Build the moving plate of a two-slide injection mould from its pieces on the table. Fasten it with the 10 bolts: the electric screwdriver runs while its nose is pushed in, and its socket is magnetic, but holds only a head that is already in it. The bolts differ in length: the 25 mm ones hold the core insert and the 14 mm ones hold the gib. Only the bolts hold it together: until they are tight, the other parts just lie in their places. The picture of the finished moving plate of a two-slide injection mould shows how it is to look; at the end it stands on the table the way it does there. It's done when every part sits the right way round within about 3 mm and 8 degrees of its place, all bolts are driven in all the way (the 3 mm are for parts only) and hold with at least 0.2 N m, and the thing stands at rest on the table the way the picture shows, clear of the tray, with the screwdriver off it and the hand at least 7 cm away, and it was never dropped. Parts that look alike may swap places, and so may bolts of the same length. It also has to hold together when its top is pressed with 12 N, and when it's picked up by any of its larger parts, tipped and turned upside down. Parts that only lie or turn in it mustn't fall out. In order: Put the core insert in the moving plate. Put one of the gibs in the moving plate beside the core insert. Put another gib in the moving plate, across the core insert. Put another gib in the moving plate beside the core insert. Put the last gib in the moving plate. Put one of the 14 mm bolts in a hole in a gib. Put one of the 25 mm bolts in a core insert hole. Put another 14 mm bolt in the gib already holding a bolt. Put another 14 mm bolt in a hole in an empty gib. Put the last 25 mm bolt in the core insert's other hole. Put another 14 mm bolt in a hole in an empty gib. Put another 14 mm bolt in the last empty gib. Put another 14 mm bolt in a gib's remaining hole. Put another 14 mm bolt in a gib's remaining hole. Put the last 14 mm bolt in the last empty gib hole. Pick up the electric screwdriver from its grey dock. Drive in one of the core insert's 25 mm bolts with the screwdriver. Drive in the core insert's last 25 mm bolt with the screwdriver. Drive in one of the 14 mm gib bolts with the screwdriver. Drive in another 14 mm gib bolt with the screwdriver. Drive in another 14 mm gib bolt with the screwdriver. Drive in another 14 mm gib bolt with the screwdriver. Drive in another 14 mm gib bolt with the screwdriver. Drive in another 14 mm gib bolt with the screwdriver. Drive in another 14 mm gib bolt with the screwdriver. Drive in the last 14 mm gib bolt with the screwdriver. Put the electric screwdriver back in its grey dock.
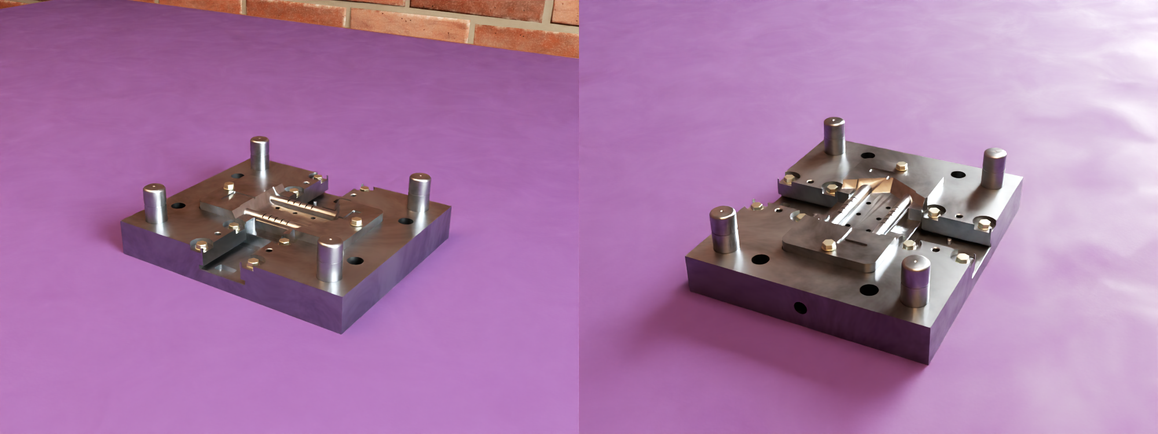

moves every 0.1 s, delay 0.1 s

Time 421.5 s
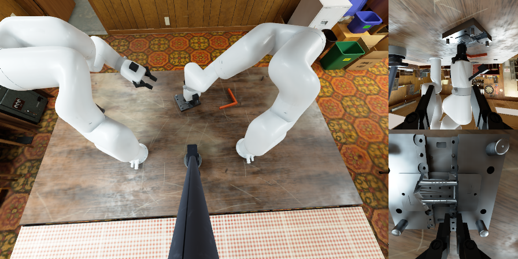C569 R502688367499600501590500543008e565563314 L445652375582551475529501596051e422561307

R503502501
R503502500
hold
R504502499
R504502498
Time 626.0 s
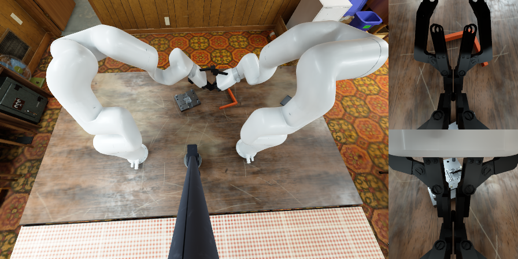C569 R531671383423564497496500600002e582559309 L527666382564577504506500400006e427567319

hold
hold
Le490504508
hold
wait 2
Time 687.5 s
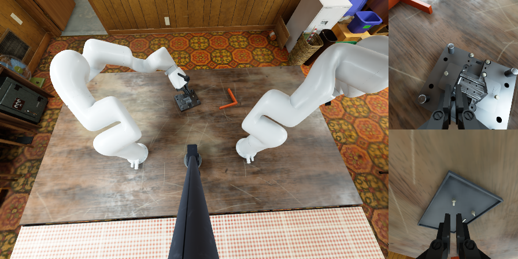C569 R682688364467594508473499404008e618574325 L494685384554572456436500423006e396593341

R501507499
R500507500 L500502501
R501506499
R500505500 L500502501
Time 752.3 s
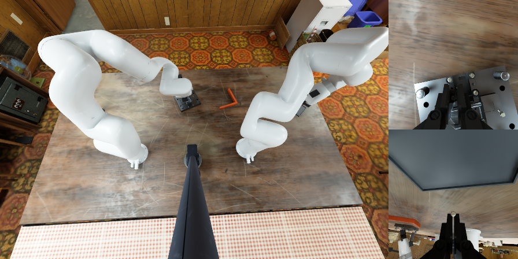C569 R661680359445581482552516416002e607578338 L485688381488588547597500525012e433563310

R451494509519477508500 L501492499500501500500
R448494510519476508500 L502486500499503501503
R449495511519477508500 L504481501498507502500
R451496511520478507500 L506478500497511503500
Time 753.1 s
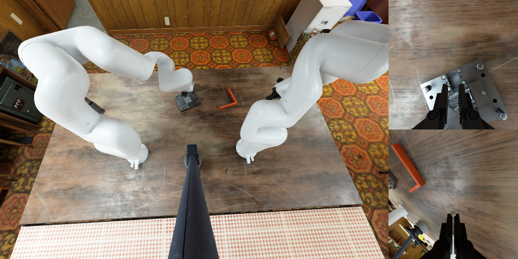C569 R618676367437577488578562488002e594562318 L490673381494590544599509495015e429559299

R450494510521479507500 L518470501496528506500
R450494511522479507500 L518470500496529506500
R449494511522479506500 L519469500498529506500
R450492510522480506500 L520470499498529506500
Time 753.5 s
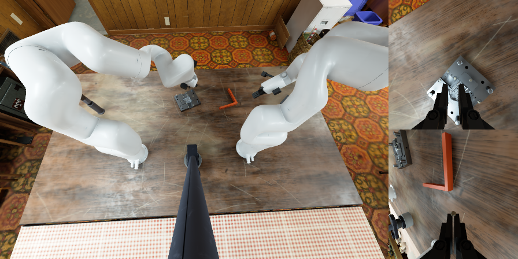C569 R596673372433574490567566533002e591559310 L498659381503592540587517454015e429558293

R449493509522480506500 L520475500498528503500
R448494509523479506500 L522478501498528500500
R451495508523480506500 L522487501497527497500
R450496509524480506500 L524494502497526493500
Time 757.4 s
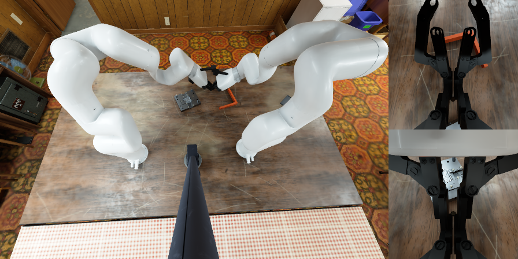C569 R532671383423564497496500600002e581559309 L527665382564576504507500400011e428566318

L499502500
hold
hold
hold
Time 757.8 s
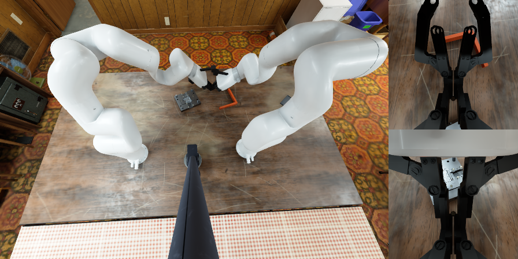C569 R532671383423564497496500600002e581559309 L527666382564576504507500400011e428566318

L501501500500500500489
hold
hold
hold
hold
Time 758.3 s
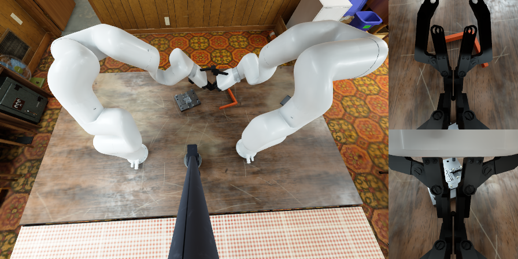C569 R532671383423564497496500600002e581559309 L527666382564576504507500400006e428566318

hold
hold
hold
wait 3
Le491504508
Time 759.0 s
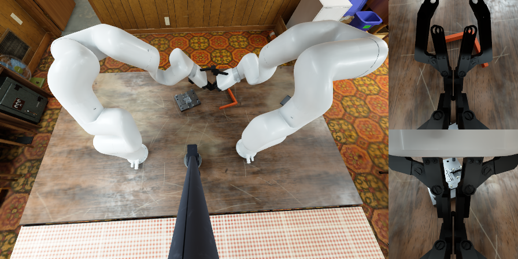C569 R532671383423564497496500600002e581559309 L527666382564576504507500400006e428566318

hold
hold
hold
hold
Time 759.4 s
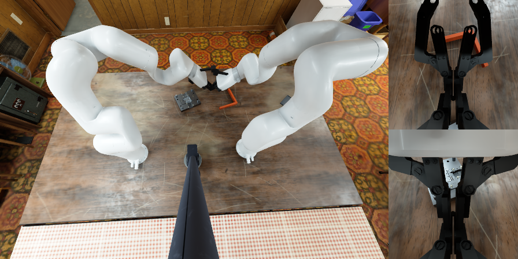C569 R532671383423564497496500600002e581559309 L527666382564577504507500400006e426567320

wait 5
R499499500500500500514
R499499500500500500503
hold
R500500500 L500499500
R501499500 L499498500
R505498500 L497496500
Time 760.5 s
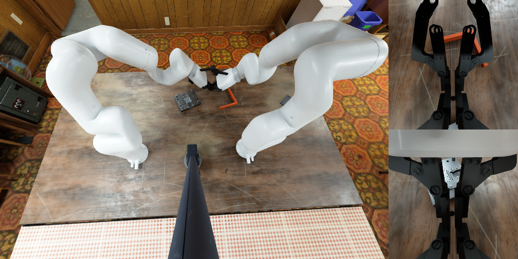C569 R532671383423564497496500600008e581559308 L527665382564576504507500400006e426567320

R509495501 L495495500
R513491501 L495495501501501501500
R516488501 L495497499500503502500
R517487500 L493498498501507503500
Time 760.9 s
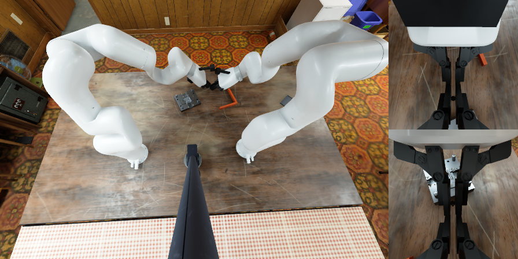C569 R536668383423564497496499600008e583558305 L525664382564577504506500400006e425566317

R514486498 L491501498502511504500
R511488497 L490504496502516506500
R507492497 L488506495502519507500
R501496497 L487508493501524508500
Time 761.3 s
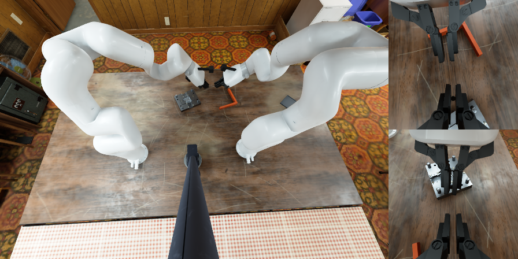C569 R541663382423564497496500600008e585557301 L521664381558581495487503401006e425566317

R498498498 L486510493500526508500
L485510494500528507500
L486510493499528505500
L486509493497528503500
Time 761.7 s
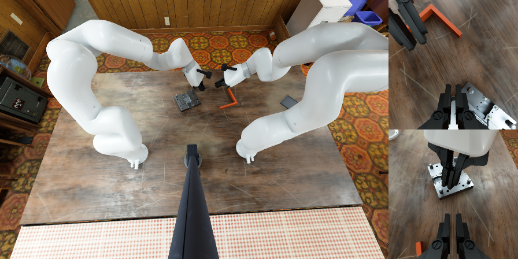C569 R541662381423564497496500600008e585557300 L515669378544587476450501413006e425569323

L485508494496528502500
L485509495495528501500
L486509494494527500500
L486509492493527499500
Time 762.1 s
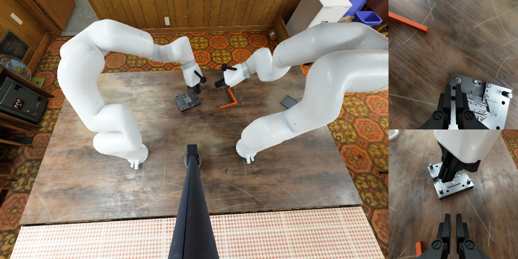C569 R541662381423564497496500600008e585557300 L509672375528586457420496440006e425577333

L486508493492527497500
L487509493491525496500
L487510493491523495500
L490511494492519495500
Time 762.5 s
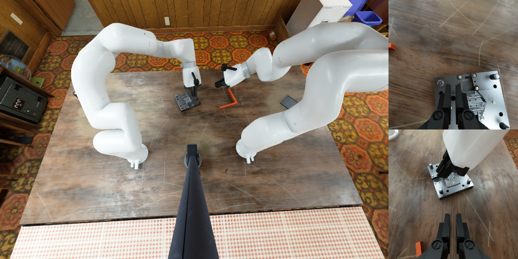C569 R541662381423564497496500600008e585557300 L503676372512579440403496475006e426586341

L493511495493515496500
L495511497495510498500
L497511498497506499500
L499509499
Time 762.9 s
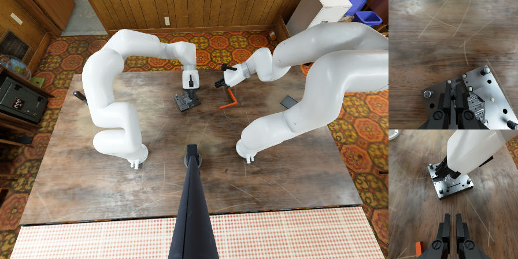C569 R541662381423564497496500600008e585557300 L500681370503573432400499494006e428593346

L500507500
L501504500
L500503500
hold
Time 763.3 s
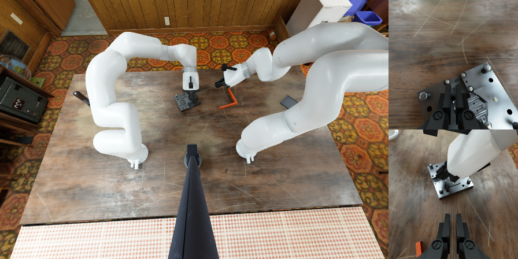C569 R541662381423564497496500600008e585557300 L500684370503572431400499496006e428594346

hold
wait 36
L500501499
L501503499
L501504499
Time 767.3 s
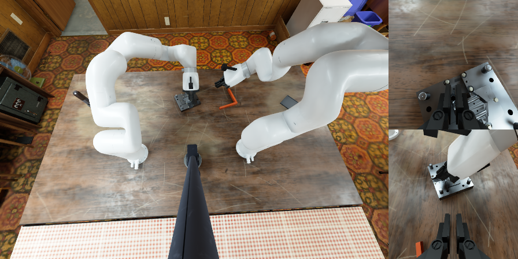C569 R541662381423564497496500600008e585557300 L500684370503572431400499495006e428594346

L500504499
L500504499
L500503500
L500502501
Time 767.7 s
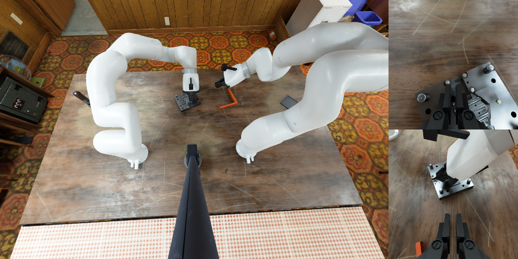C569 R541662381423564497496500600008e585557300 L500686370503572431400499495006e428595347

L500501502
L499501501
L498501500
L499501498
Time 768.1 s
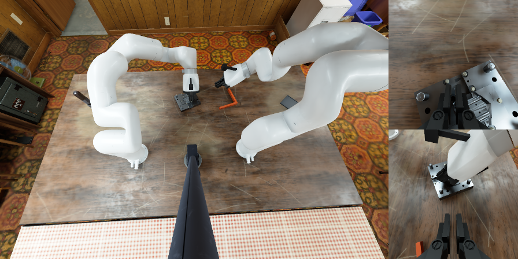C569 R541662381423564497496500600008e585557300 L500686370503572431400499495006e428595347

L500501498
L501501498
L501501499
L502501500
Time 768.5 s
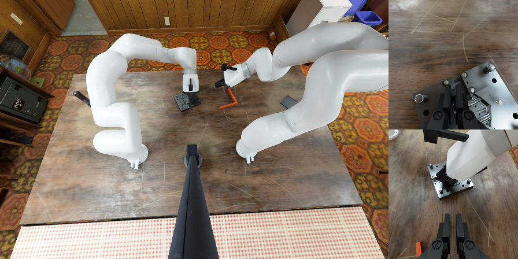C569 R541662381423564497496500600008e585557300 L500687370503573431400499495006e428595347

hold
L501502501
L500501502
L499501502
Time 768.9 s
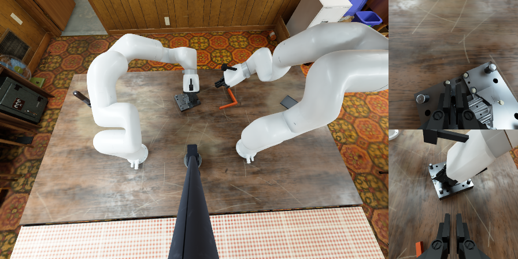C569 R541662381423564497496500600008e585557300 L500687370503572431400499495006e429596347

L498501501
L498501499
L500500499
hold
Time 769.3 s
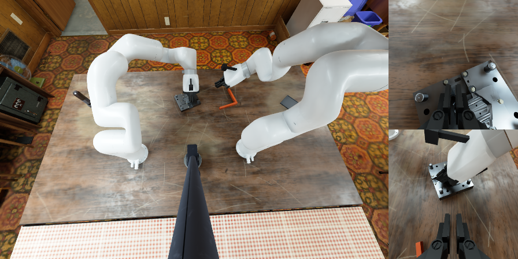C569 R541662381423564497496500600008e585557300 L500687370503573431400500495006e428595347

hold
L500501500
hold
hold
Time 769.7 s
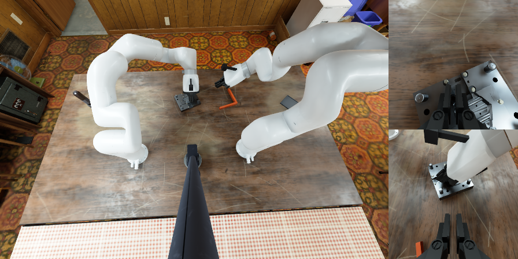C569 R541662381423564497496500600008e585557300 L500687370503572431400499495006e428596347

hold
hold
Le497503502
hold
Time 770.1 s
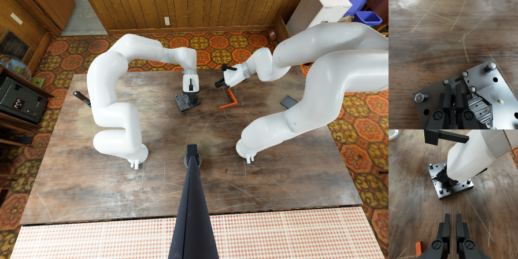C569 R541662381423564497496500600008e585557300 L500687370503572431400499495006e428596347

hold
hold
hold
hold
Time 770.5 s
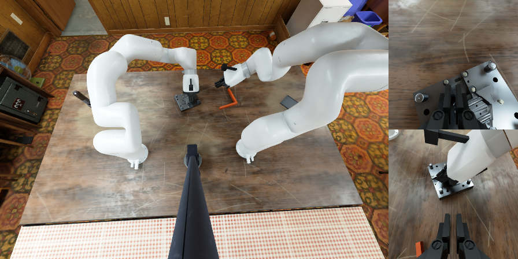C569 R541662381423564497496500600008e585557300 L500687370503572431400499495006e428596347

hold
hold
hold
hold
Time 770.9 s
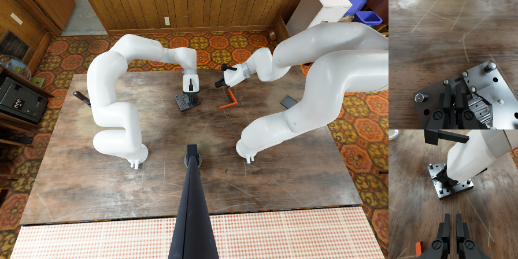C569 R541662381423564497496500600008e585557300 L500687370503572431400499495006e428596347

hold
hold
hold
hold
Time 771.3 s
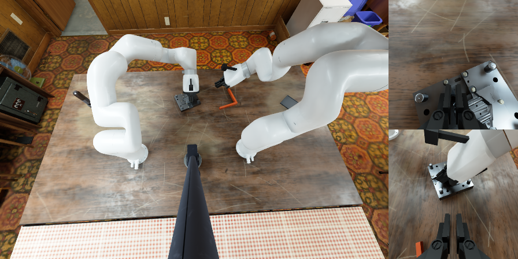C569 R541662381423564497496500600008e585557300 L500687370503572431400499495006e428596347

hold
hold
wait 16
L500500500500500500515
L500500500500500500506
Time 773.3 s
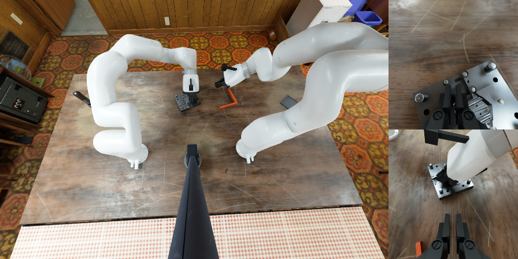C569 R541662381423564497496500600008e585557300 L500687370503572431400499495007e428596347

hold
hold
hold
hold
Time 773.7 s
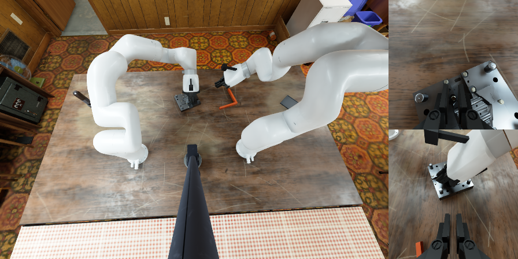C569 R541662381423564497496500600008e585557300 L500687370503572431400499495012e428596347

hold
hold
hold
hold
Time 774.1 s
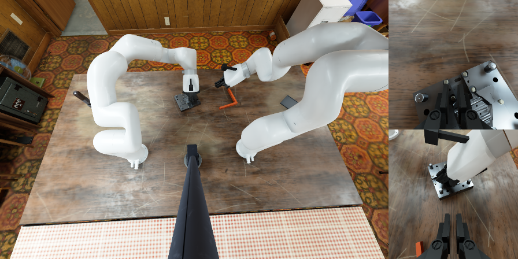C569 R541662381423564497496500600008e585557300 L500687370503572431400499495012e428596347

hold
hold
hold
L500498500
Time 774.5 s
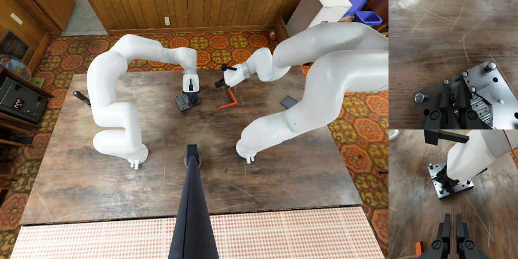C569 R541662381423564497496500600008e585557300 L500687370503572431400499495012e428596347

L500495500
L497491499
L493488499501499500540
L485484499503498502540
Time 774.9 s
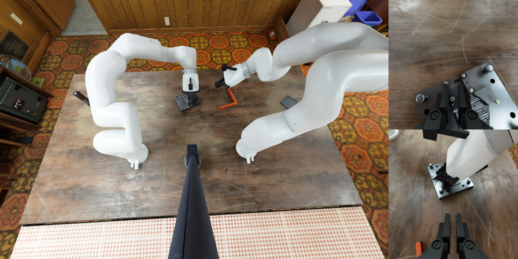C569 R541662381423564497496500600008e585557300 L498684370503573432400499495012e426594346

L477482497504497503540
L467481497506496504540
L458482497508494505537
L454483495509493505500
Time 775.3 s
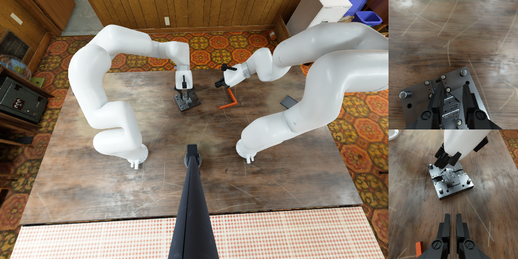C569 R541662381423564497496500600008e585557300 L485676368503579439401494488037e418580336

L449484494510493505500
L448484493510493505500
L449483494510492505500
L448483494509492505500
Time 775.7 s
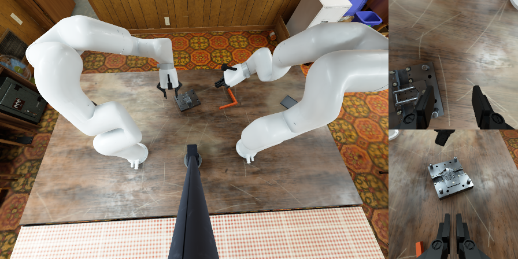C569 R541662381423564497496500600008e585557300 L463669366503588452403490476055e415564314

L448483496510492505500
L448483495510491505500
L448483494510491504500
L447484494510490504500
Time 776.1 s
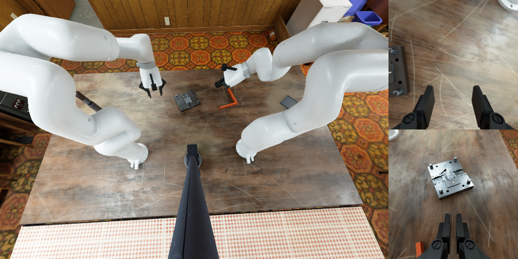C569 R541662381423564497496500600008e585557300 L441662363502594465408488462055e426557289

L448484496509490504500
L449484496508488504500
L449483495507485504500
L450482494506483505500
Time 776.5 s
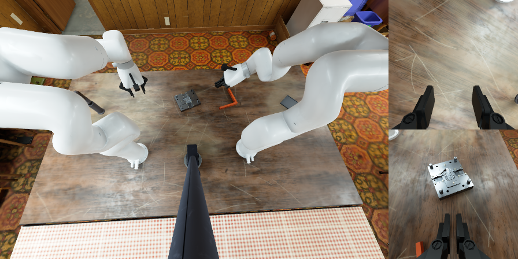C569 R541662381423564497496500600008e585557300 L422656361502597476416489447055e434558278

L448482494505481505500
L450484494504481504500e509503497
L449485495504479504500
L449485496504479504500
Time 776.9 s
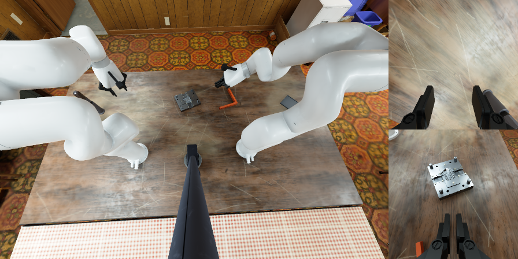C569 R541662381423564497496500600008e585557300 L397648359501599485438489422055e439560273

L448484495504479503500
L448483495504479503500e497498510
L448483495504478503500
L449483496505478503500
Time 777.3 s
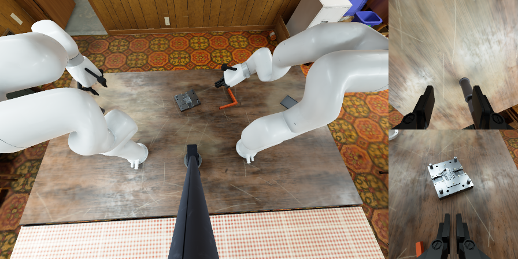C569 R541662381423564497496500600008e585557300 L375641356501600492466493406055e437559277

L448484496505478502500
L453486496504481501500
L458488495503483501500
L468493496502487501500
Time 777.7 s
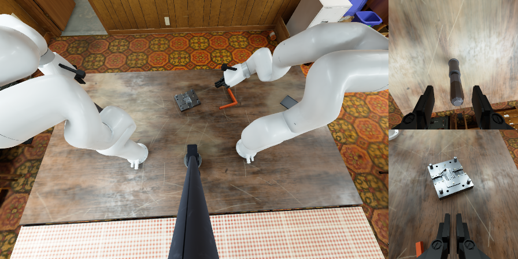C569 R541662381423564497496500600008e585557300 L354635354501600498495498400055e430557281

L474498497502489501500
L486502499502493501500
L493502500501497501500
L497503500500499500500
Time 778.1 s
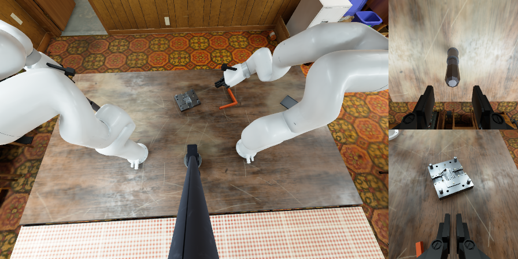C569 R541662381423564497496500600008e585557300 L347634354500600501506501400055e426557283

L499503499
hold
L501501500
hold
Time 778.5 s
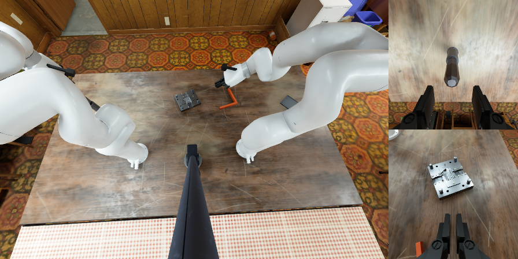C569 R541662381423564497496500600008e585557300 L346635353500600501507501400055e426557283

hold
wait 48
L500502500500502500500
L499504500500506500500
L499508500500510500500
